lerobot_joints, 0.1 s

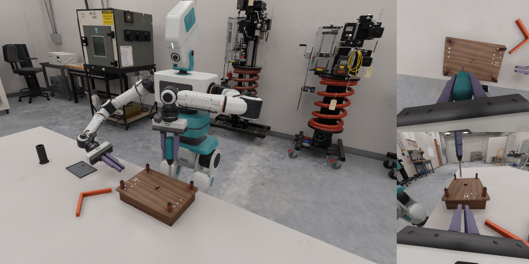R joints 40 50 -61 80 -42 63 -88, 451 -119 85, -3 94 -34, 98 -3 -19, 9. L joints 98 42 -87 107 -83 96 81, 433 168 231, 1 0 -100, 26 -97 1, 37. Torso joints 358. Base. Camera 1070 628 687, -81 -42 -40, -48 88 4
{"right_j1.pos": 40.4, "right_j2.pos": 50.3, "right_j3.pos": -61.3, "right_j4.pos": 79.6, "right_j5.pos": -41.7, "right_j6.pos": 62.9, "right_j7.pos": -87.6, "right_grip.pos": 7, "left_j1.pos": 97.6, "left_j2.pos": 42.0, "left_j3.pos": -87.0, "left_j4.pos": 107.1, "left_j5.pos": -82.6, "left_j6.pos": 95.8, "left_j7.pos": 80.7, "left_grip.pos": 29, "t1.pos": 358.1, "forward.pos": 0.0, "left.pos": 0.0, "turn_left.pos": 0.0}

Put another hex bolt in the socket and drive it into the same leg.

{"right_j1.pos": 51.4, "right_j2.pos": 53.5, "right_j3.pos": -69.9, "right_j4.pos": 77.9, "right_j5.pos": -49.5, "right_j6.pos": 68.6, "right_j7.pos": -70.4, "right_grip.pos": 8, "left_j1.pos": 97.3, "left_j2.pos": 47.5, "left_j3.pos": -86.8, "left_j4.pos": 109.5, "left_j5.pos": -82.8, "left_j6.pos": 96.4, "left_j7.pos": 77.5, "left_grip.pos": 0, "t1.pos": 358.5, "forward.pos": 0.0, "left.pos": 0.0, "turn_left.pos": 0.0}
